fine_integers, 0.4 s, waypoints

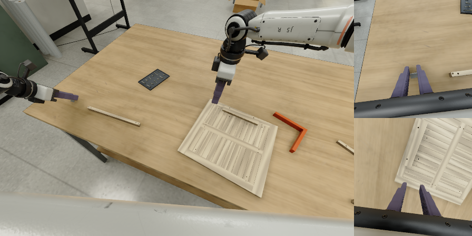R 558 -123 104, 0 3 -100, -97 24 1, 38. L 584 530 27, 56 -16 -81, -28 -96 0, 21. Base. Head 4 55. Camera 142 5 533, 57 4 -82, 7 -100 0
55844,-12290,10411,-19290,24624,340,3756,58420,52968,2738,28814,-4080,9357,2075,0,0,0,698,9589

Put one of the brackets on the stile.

54287,-9667,12427,-13909,27238,1572,3231,57771,50179,8012,28174,-2097,9343,46,4,2,-2,670,9582
